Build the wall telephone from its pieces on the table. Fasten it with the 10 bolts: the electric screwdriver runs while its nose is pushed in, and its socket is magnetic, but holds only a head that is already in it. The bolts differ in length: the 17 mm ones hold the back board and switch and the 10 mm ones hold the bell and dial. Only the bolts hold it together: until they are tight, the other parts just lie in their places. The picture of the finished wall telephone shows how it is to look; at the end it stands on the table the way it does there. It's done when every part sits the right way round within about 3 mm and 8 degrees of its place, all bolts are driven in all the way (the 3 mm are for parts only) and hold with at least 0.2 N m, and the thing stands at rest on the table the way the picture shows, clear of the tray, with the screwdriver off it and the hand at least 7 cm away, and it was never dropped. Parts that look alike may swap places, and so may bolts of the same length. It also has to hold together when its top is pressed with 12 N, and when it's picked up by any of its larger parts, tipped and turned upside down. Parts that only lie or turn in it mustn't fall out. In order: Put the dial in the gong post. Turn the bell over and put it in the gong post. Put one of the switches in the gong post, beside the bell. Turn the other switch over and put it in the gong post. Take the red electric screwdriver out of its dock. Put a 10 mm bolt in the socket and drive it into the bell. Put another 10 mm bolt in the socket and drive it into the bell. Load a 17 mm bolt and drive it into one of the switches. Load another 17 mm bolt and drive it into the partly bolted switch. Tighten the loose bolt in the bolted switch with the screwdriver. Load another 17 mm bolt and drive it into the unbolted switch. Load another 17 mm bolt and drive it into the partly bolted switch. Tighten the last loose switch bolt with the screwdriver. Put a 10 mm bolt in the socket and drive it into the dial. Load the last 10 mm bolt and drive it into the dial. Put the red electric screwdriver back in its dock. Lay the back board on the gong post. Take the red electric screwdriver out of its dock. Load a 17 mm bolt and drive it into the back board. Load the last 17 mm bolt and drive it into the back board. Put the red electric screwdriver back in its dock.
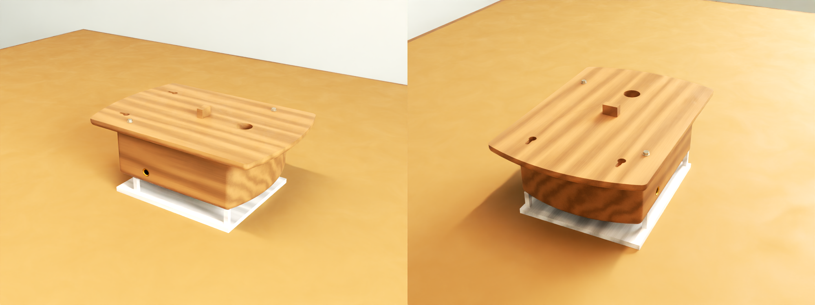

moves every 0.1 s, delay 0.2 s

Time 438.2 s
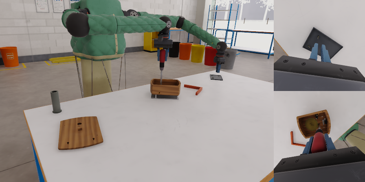C522 R537570557500600501400500510035e426516495 L675619667501600499510499400012e599516760

hold
hold
hold
hold
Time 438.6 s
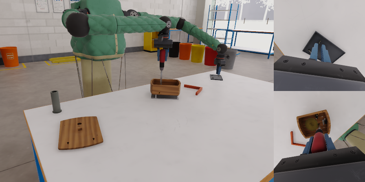C522 R537570557500600501400500510035e426516495 L676622668502600501513500401012e600518759

hold
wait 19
L498499501
R498498500 L498502501
R498499500 L498506501
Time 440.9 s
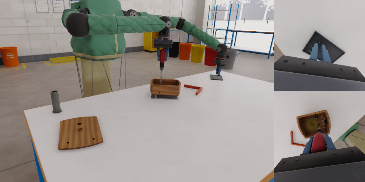C522 R537570557500600501400500510035e426516495 L676622668502600501513500401012e600518758

R498501500 L498508501
R499501500 L498507501
R499501500 L499504500
L499502500
